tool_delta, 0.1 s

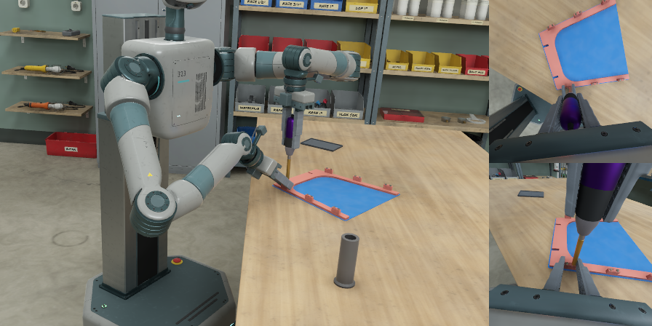R 164 605 1576, 62 61 49, 62 0 -78, 28. L 169 470 1571, 2 100 1, 62 0 -78, 34. Base. Camera 632, 2 33 94, 100 -6 0

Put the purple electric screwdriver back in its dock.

R498500501500499500472 L501500465500500500466 B500500500
